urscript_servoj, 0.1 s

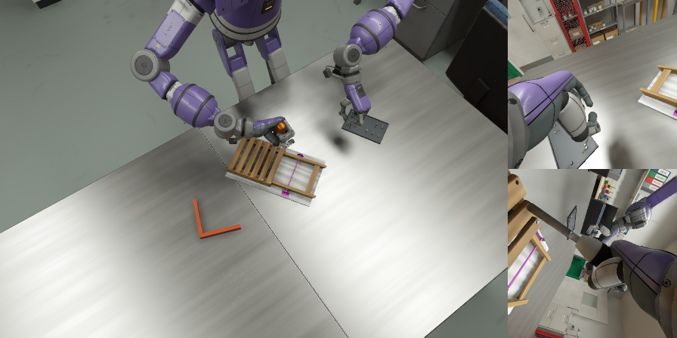R joints 19 59 -22 106 -32 28 1, 483 -204 150, 93 26 -25, -25 96 8, 0, tips 36 63 103, 20 36 70, 6 35 69, -9 32 63. L joints 89 36 -101 113 16 -66 109, 486 25 90, 10 -27 -96, -99 -10 -8, 4, tips 17 -33 106, 18 -61 108, 6 -43 74, -10 -41 66. Torso joints 456. Base. Camera 899 -590 1100, -39 22 -89, 55 84 -3
servoj([0.3393, 1.0316, -0.3861, 1.8443, -0.5534, 0.4842, 0.0229]) # right
rq_move(255) # right
set_thumb([0.036, 0.063, 0.103]) # right
set_index([0.020, 0.036, 0.070]) # right
set_middle([0.006, 0.035, 0.069]) # right
set_ring([-0.009, 0.032, 0.063]) # right
servoj([1.5600, 0.6202, -1.7645, 1.9724, 0.2775, -1.1576, 1.9105]) # left
rq_move(245) # left
set_thumb([0.017, -0.033, 0.106]) # left
set_index([0.018, -0.061, 0.108]) # left
set_middle([0.006, -0.043, 0.074]) # left
set_ring([-0.010, -0.041, 0.066]) # left
set_torso([0.456])
set_base([0.000, 0.000, 0.0000])

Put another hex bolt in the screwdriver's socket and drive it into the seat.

servoj([0.4412, 1.0578, -0.4787, 1.8081, -0.5537, 0.4775, 0.1452]) # right
set_thumb([0.035, 0.065, 0.102]) # right
set_index([0.021, 0.046, 0.056]) # right
set_middle([0.006, 0.046, 0.057]) # right
set_ring([-0.011, 0.044, 0.053]) # right
servoj([1.6897, 0.6775, -1.8444, 1.8636, 0.4954, -0.9806, 1.5896]) # left
rq_move(246) # left
set_index([0.018, -0.060, 0.108]) # left
set_middle([0.006, -0.043, 0.075]) # left
set_base([0.000, 0.000, 0.0001])
